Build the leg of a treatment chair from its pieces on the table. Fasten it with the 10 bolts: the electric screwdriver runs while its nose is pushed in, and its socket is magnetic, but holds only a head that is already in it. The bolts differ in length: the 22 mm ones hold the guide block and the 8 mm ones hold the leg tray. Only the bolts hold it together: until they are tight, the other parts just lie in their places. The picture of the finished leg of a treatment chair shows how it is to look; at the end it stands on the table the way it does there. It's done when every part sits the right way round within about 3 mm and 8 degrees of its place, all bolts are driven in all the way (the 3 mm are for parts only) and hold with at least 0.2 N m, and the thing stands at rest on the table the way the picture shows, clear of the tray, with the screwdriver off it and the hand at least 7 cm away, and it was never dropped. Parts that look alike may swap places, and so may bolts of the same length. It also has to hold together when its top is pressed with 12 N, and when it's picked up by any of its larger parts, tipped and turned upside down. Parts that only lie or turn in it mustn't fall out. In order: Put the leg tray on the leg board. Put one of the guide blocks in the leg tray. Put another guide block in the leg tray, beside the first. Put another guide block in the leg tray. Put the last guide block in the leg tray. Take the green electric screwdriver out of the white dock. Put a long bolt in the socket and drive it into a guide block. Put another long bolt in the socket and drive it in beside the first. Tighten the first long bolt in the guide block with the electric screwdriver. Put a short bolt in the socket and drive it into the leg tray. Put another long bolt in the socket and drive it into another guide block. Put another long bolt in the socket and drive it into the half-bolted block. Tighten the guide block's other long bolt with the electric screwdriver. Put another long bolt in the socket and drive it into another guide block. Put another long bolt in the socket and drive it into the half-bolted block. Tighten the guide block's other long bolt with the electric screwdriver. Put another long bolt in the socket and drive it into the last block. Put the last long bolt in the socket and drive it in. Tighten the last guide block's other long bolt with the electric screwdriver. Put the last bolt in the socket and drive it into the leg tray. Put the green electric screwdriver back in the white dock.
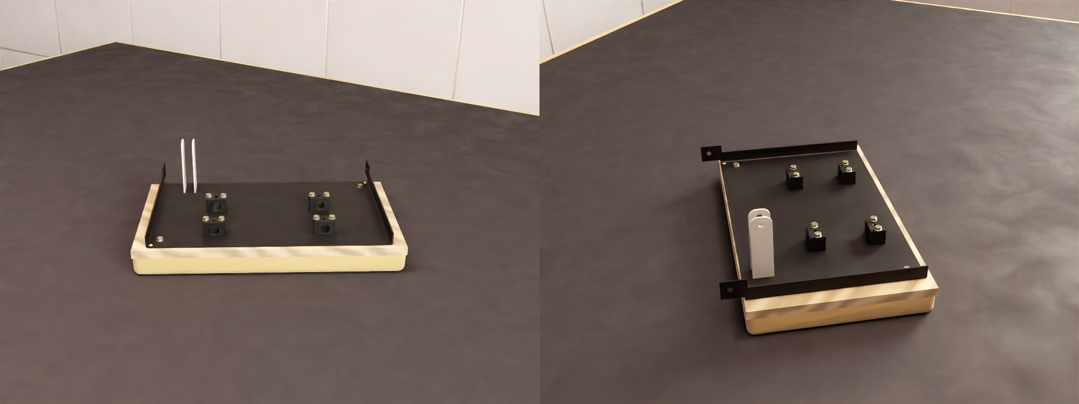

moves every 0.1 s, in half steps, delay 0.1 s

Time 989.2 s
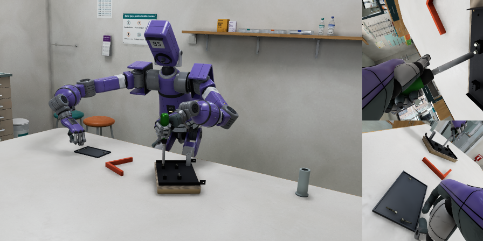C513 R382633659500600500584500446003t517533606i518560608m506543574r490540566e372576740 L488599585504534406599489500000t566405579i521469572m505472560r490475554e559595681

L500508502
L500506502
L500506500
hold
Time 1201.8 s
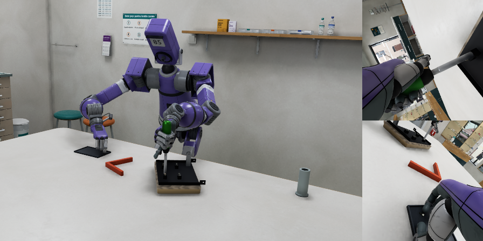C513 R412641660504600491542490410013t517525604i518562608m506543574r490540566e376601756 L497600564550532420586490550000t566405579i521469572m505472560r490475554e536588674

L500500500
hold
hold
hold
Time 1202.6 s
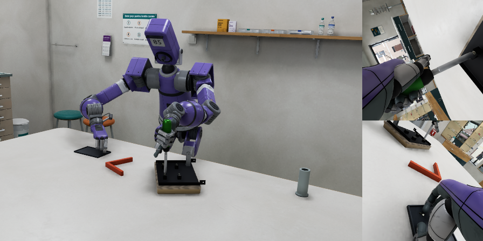C513 R412641660504600491542490410013t517525604i518562608m506543574r490540566e376601756 L498600564550533420586490550000t566405579i521469572m505472560r490475554e536588674

hold
hold
hold
L498496500
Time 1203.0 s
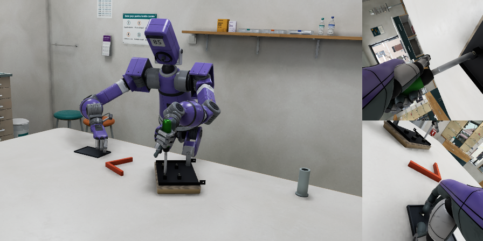C513 R412641660504600491542490410013t517525605i518562608m506543574r490540566e376601756 L497600564550533420586490550000t566405579i521469572m505472560r490475554e536588674

Rt500497501 L500490498
L500486490502500502500
L501488482
L499492480502500500500
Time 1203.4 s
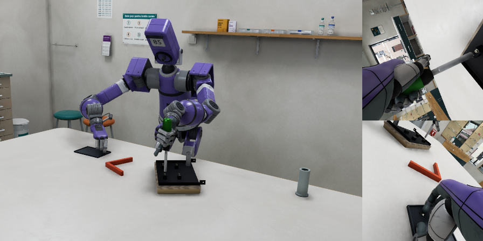C513 R412641660504600491542490410013t517525605i518562608m506543574r490540566e376601756 L498598562550533420586490550000t566405579i521469572m505472560r490475554e534586673

Rt501497501 L500498486502500500500
L501500492
hold
L500500500
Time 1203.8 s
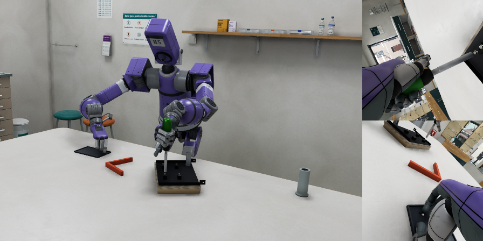C513 R412641660504600491542490410013t518525604i518562608m506543574r490540566e376601756 L498598560550534420586489550000t566405579i521469572m505472560r490475554e532584673

hold
hold
hold
hold
hold
hold
hold
hold
hold
hold
hold
hold
hold
hold
hold
hold
hold
hold
hold
hold
hold
hold
hold
hold
hold
hold
Rt501497502
hold
hold
Rt501497501
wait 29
L498502500
L498506498
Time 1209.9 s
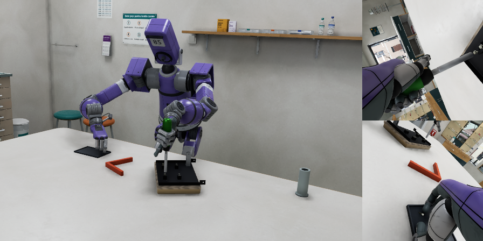C513 R412641660504600491542490410013t518525605i518562608m506543574r490540566e376601756 L498598560550534420586489550000t566405579i521469572m505472560r490475554e532584673

L498510498
L498508498
L498506500
L498504500
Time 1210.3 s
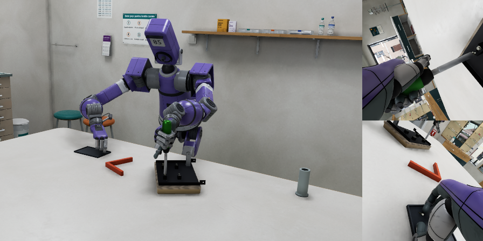C513 R412641660504600491542490410013t518525605i518562608m506543574r490540566e376601756 L498600560550534420586489550000t566405579i521469572m505472560r490475554e531585673

hold
hold
hold
hold
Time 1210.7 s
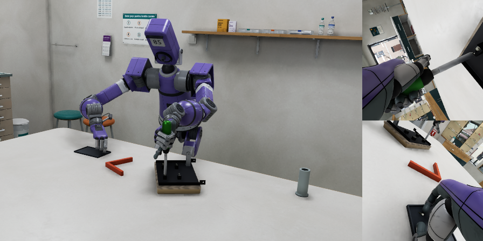C513 R412641660504600491542490410013t518525605i518562608m506543574r490540566e376601756 L498600560550534420586489550000t566405579i521469572m505472560r490475554e531585673

hold
hold
hold
hold
L500502500
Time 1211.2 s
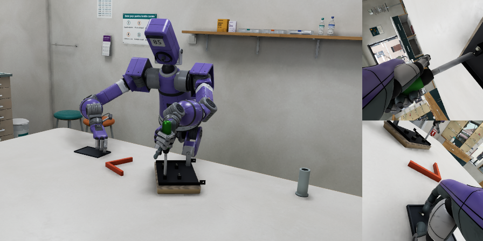C513 R412641660504600491542490410013t518525605i518562608m506543574r490540566e376601756 L498600560550534420586489550000t566405579i521469572m505472560r490475554e531585673

L500508500
L500516500
L500520500
L500520498
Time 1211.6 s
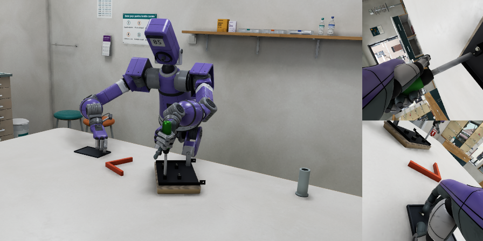C513 R412641661504600491542490410013t518525605i518562608m506543574r490540566e376601756 L498601560550534420586490550000t566405579i521469572m505472560r489475554e531585673

L500518498
hold
L498514500
hold
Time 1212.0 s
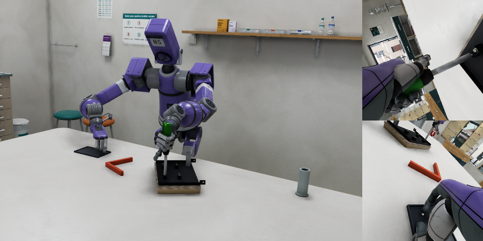C513 R412641661504600491542490410013t518525605i518562608m506543574r490540566e376601756 L498602560550534421586490550000t566405579i521469572m505472560r489475554e531585673

L498514500
L500514500
hold
hold
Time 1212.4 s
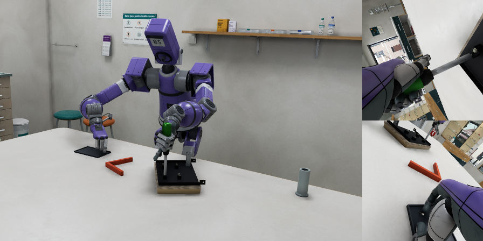C513 R412641661504600491542490410013t518525605i518562608m506543574r490540566e376601756 L498602560550534420586490550000t566405579i521469572m505472560r489475554e531585673

Le492514503
L498514500
Rt500497501 L498516500
hold
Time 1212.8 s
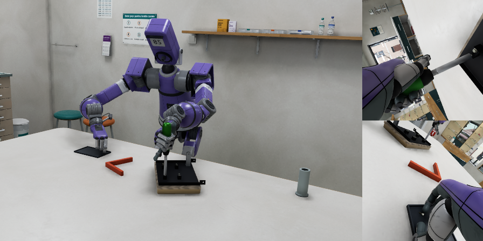C513 R412641661504600491542490410013t518525605i518562608m506543574r490540566e376601756 L498602560550534420586490550000t566405579i521469572m505472560r489475554e530587673

L500516500
hold
hold
hold
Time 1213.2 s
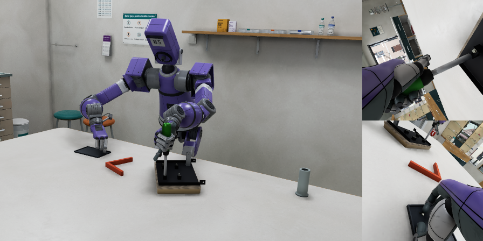C513 R412641661504600491542490410013t518525604i518562608m506543574r490540566e376601756 L498602560550534420586490550000t566405579i521469572m505472560r489475554e530587673

L500516498
hold
Rt501497502 L500516500
hold
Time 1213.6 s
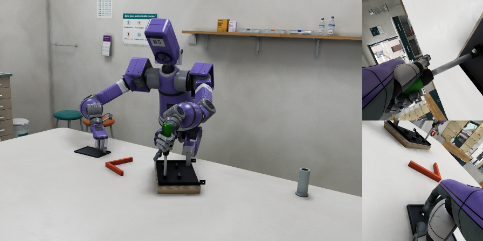C513 R412641661504600491542490410013t518525604i518562608m506543574r490540566e376601756 L498603560550534420586490550000t566405579i521469572m505472560r489475554e530587673

L500516500
hold
hold
hold
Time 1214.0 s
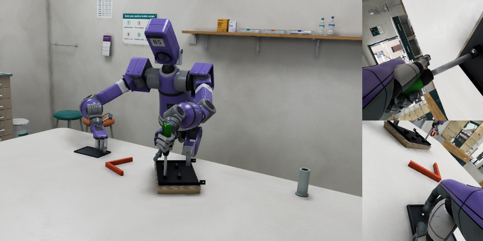C513 R412641661504600491542490410013t518525605i518562608m506543574r490540566e376601756 L498603560550534420586490550000t566405579i521469572m505472560r489475554e530587673

Rt501497501 L500516500
hold
L500516500
hold
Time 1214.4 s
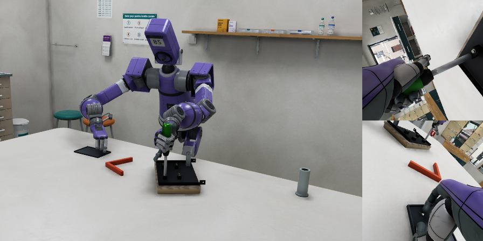C513 R412641661504600491542490410013t518525605i518562608m506543574r490540566e376601756 L498603560550534420586490550000t565405579i521469572m505472560r489475553e530587674

hold
hold
hold
hold
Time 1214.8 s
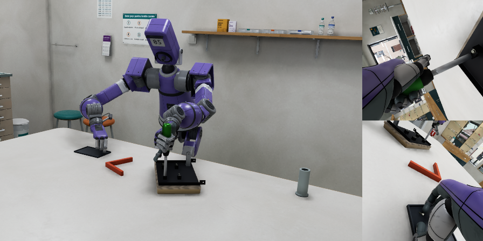C513 R412641661504600491542490410013t518525605i518562608m506543574r490540566e376601756 L498603560550534421586490550000t565405579i521469572m505472560r489475553e530587674

hold
hold
hold
hold
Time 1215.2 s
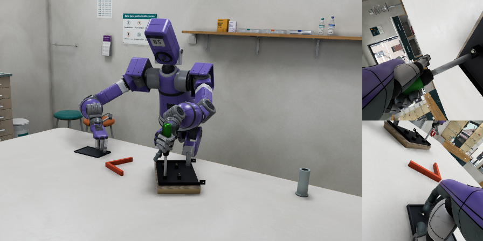C513 R412641661504600491542490410013t518525605i518562608m506543574r490540566e376601756 L498603560550534420586490550000t565405579i521469572m505472560r489475553e530587674

hold
hold
hold
hold
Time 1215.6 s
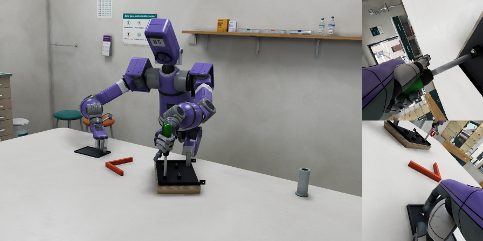C513 R412641661504600491542490410013t518525605i518562608m506543574r490540566e376601756 L498603560550534420586490550000t565405579i521469572m505472560r489475553e530587674

hold
hold
hold
hold
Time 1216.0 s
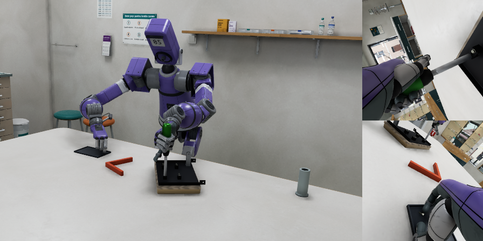C513 R412641661504600491542490410013t518525605i518562608m506543574r490540566e376601756 L498603560550534420586490550000t565405579i521469572m505472560r489475553e530587674

hold
hold
L498512500
L498508500
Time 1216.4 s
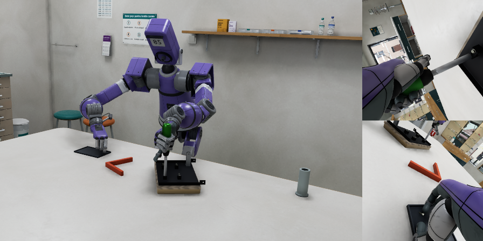C513 R412641661504600491542490410013t518525605i518562608m506543574r490540566e376601756 L498603560550534420586490550000t565405579i521469572m505472560r489475553e530587674

L498502500
L500500500
L500502500
hold
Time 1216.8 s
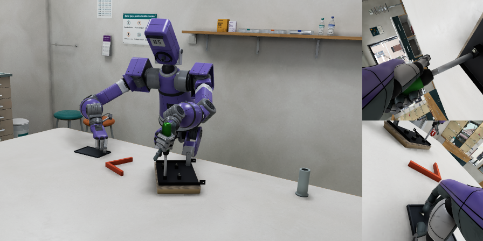C513 R412641661504600491542490410013t518525605i518562608m506543574r490540566e376601756 L498602560550534420586490550000t565405579i521469572m505472560r489475553e530587673

L500510500
L500514500
L500518500
L500520500
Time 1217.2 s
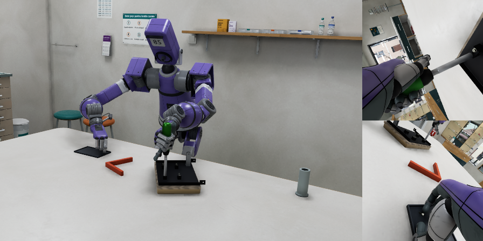C513 R412641661504600491542490410013t518525605i518562608m506543574r490540566e376601756 L498602560550534420586490550000t565405579i521469572m505472560r489475553e530587674

L500520498
hold
hold
L500516500
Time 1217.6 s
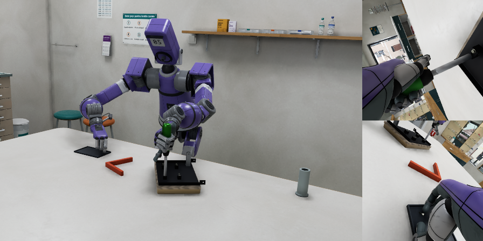C513 R412641661504600491542490410013t518525605i518562608m506543574r490540566e376601756 L498603560550535421586490550000t565405579i521469572m505472560r489475553e530587674

hold
hold
hold
hold
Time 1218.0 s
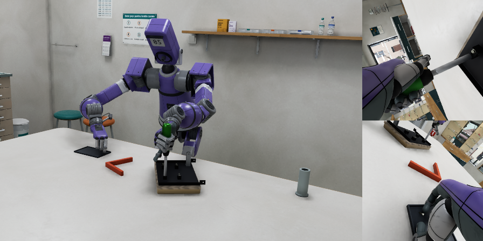C513 R412641661504600491542490410013t518525605i518562608m506543574r490540566e376601756 L498603560550535421586490550000t565405579i521469572m505472560r489475553e530587674

hold
hold
hold
hold
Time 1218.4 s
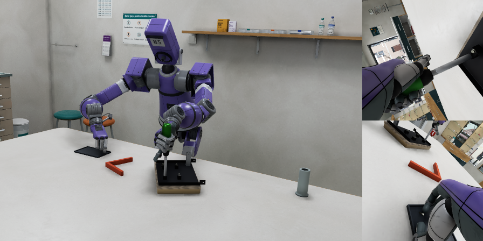C513 R412641661504600491542490410013t518525605i518562608m506543574r490540566e376601756 L498603560550535421586490550000t565405579i521469572m505472560r489475553e530587674

hold
hold
hold
hold
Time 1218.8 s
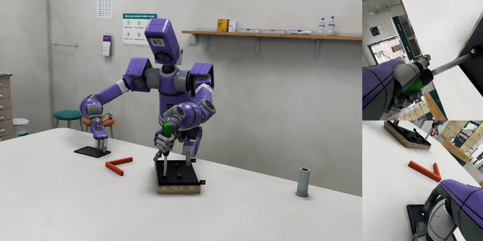C513 R412641661504600491542490410013t518525605i518562608m506543574r490540566e376601756 L498603560550534420586490550000t565405579i521469572m505472560r489475553e530587674

hold
hold
hold
hold
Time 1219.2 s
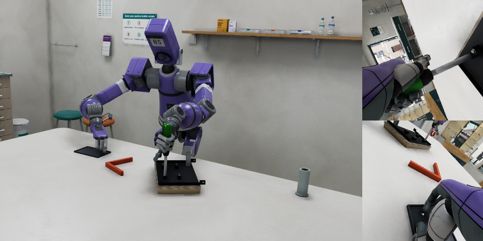C513 R412641661504600491542490410013t518525605i518562608m506543574r490540566e376601756 L498603560550535420586490550000t565405579i521469572m505472560r489475553e530587674

hold
hold
hold
hold
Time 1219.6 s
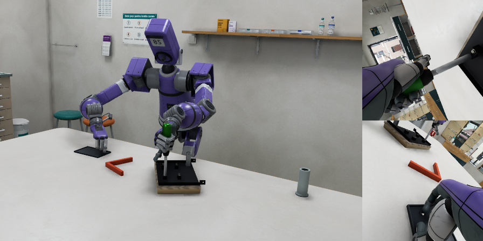C513 R412641661504600491542490410013t518525605i518562608m506543574r490540566e376601756 L498603560550535420586490550000t565405579i521469572m505472560r489475553e530587674

hold
hold
hold
hold
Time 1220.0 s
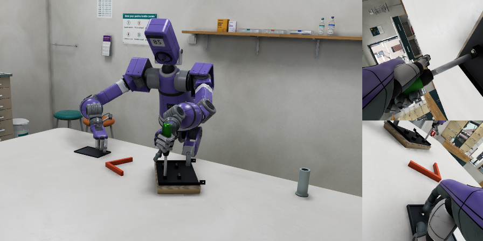C513 R412641661504600491542490410013t518525605i518562608m506543574r490540566e376601756 L498603560550535420586490550000t565405579i521469572m505472560r489475553e530587674

hold
hold
hold
hold
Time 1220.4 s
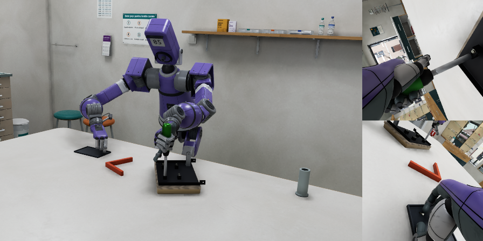C513 R412641661504600491542490410013t518525605i518562608m506543574r490540566e376601756 L498603560550535420586490550000t565405579i521469572m505472560r489475553e530587674

hold
hold
hold
hold
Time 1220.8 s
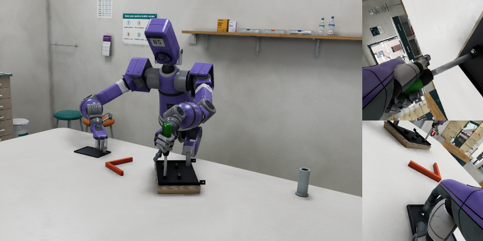C513 R412641661504600491542490410013t518525605i518562608m506543574r490540566e376601756 L498603560550534420586490550000t565405579i521469572m505472560r489475553e530587674

hold
hold
hold
hold
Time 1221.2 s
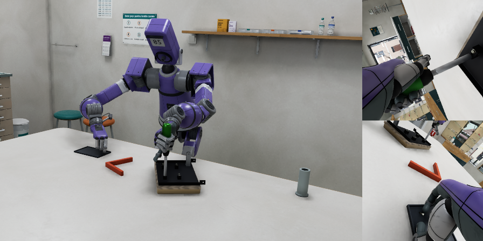C513 R412641661504600491542490410013t518525605i518562608m506543574r490540566e376601756 L498603560550535421586490550000t565405579i521469572m505472560r489475553e530587674

hold
hold
hold
hold
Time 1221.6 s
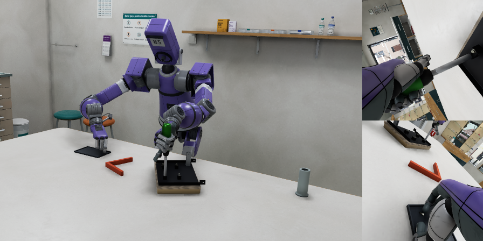C513 R412641661504600491542490410013t518525605i518562608m506543574r490540566e376601756 L498603560550535421586490550000t565405579i521469572m505472560r489475553e530587674

hold
hold
Rt500497501
hold
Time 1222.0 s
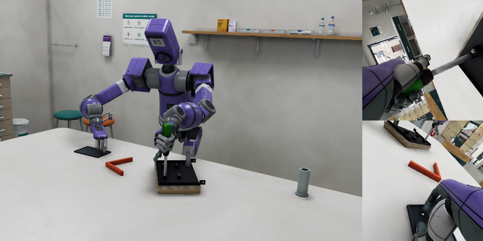C513 R412641661504600491542490410013t518525605i518562608m506543574r490540566e376601756 L498603560550535421586490550000t565405579i521469572m505472560r489475553e530587674

hold
hold
hold
hold
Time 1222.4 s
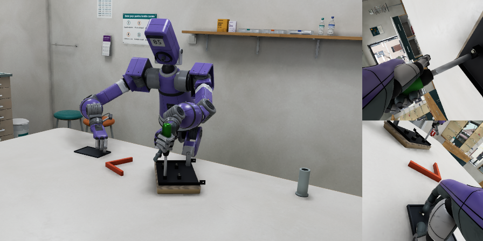C513 R412641661504600491542490410013t518524604i518562608m506543574r490540566e376601756 L498603560550535420586490550000t565405579i521469572m505472560r489475553e530587674

hold
hold
L500512500
L500504500
